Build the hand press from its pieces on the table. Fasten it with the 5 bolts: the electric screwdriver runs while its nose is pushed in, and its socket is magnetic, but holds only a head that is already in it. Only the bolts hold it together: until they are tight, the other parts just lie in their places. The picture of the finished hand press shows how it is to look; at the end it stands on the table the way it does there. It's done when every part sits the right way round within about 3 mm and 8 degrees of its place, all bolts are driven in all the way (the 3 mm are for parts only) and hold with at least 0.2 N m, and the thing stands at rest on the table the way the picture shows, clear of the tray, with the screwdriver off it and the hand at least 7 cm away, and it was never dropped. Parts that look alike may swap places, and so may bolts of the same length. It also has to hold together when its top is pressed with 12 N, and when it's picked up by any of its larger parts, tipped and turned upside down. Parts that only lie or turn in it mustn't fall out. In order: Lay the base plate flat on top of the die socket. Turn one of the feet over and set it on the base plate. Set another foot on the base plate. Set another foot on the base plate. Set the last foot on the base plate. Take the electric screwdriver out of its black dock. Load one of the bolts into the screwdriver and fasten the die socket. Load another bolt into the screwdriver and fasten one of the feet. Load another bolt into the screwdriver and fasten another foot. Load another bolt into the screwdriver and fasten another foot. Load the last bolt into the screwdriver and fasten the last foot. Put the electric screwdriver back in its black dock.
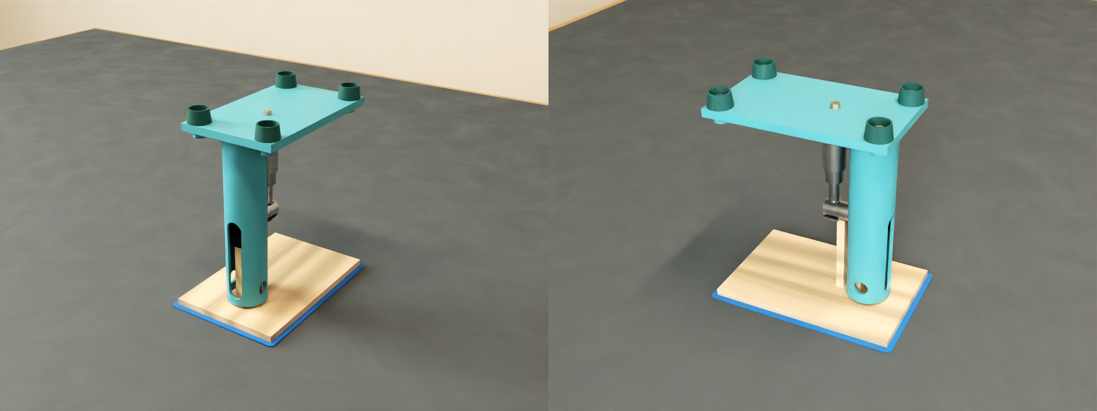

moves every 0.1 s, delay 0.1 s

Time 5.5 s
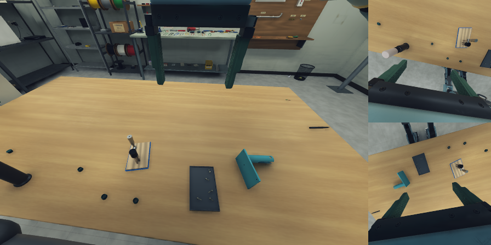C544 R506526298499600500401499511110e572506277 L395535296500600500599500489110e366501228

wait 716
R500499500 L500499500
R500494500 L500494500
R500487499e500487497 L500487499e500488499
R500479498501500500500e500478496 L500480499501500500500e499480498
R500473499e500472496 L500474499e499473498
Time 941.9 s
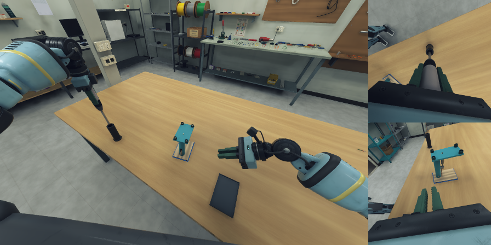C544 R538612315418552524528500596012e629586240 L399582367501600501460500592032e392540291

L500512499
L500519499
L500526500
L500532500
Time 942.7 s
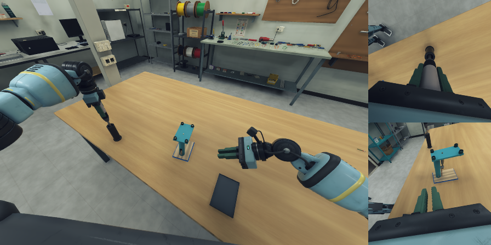C544 R538612315418552524528500596012e629586240 L399605367501600500460500592032e391550290

L500517499
L500511499
L500505500
L500503500
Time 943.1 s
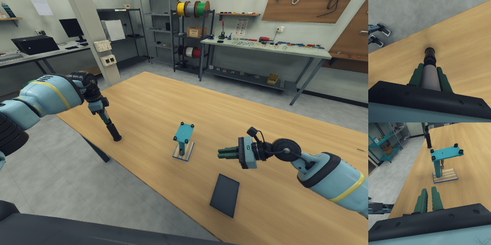C544 R538612315418552524528500596012e629586240 L399612367500600501460500592032e391553290

hold
L500500500
L500500500
L500501500
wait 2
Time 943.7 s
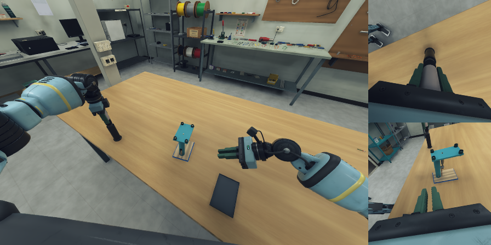C544 R538612315418552524528500596012e629586240 L399613367500600501460500592032e391553291

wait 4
Le500507499
hold
hold
hold
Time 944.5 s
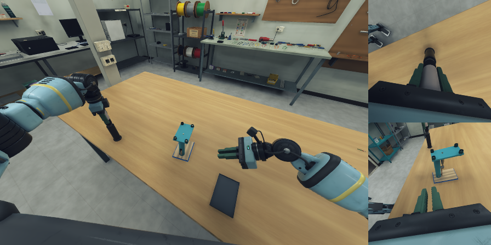C544 R538612315418552524528500596012e629586240 L399612367500600501460500592032e391555290

hold
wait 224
L500502500500500499532
hold
hold
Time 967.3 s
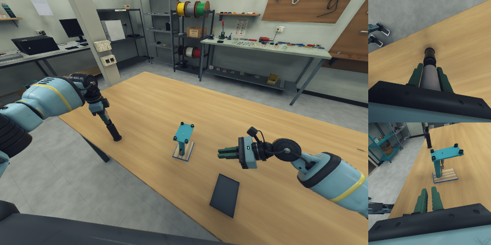C544 R538612315418552524528500596012e629586240 L399613367501600501460500592049e391555290

L500500500
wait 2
L500499500
L500495500
L500489500
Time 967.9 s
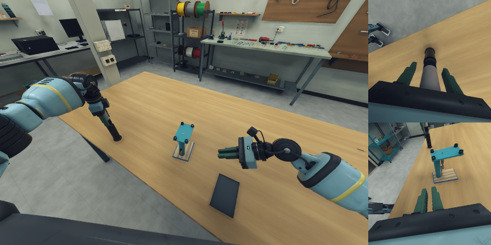C544 R538612315418552524528500596012e629586240 L399613367501600501460500592064e391555290

L501480500
L501472500
L501463500
L500458501
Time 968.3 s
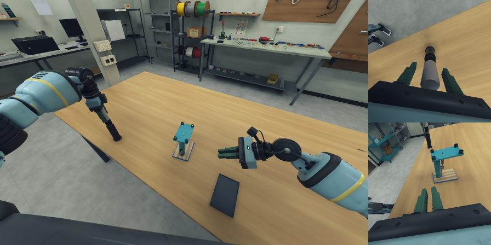C544 R538612315418551524528500596012e629586240 L400603367501600501460500592064e390550290

L500460501
L500467500
L499477500
L499486500
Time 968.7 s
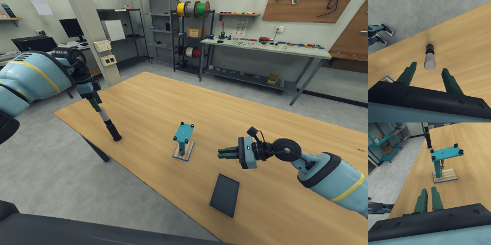C544 R538612315418551524528500596012e629586240 L399586367501600501460500592064e391543291

L500494500
hold
L500500500
hold
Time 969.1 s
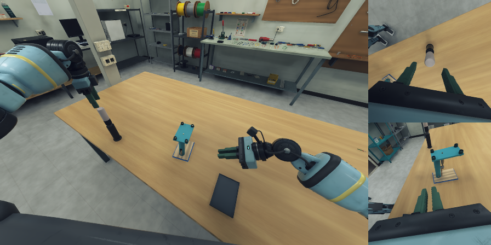C544 R538612315418552524528500596012e629586240 L399584367501600501460500592064e392542291

hold
hold
hold
hold
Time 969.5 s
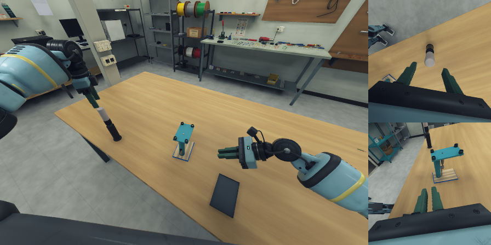C544 R538612315418552524528500596012e629586240 L399584367501600501460500592064e392542291

hold
hold
hold
hold
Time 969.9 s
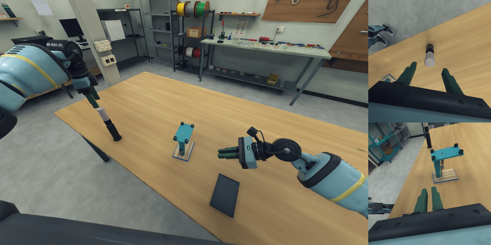C544 R538612315418552524528500596012e629586240 L399584367501600501460500592064e392542291

done
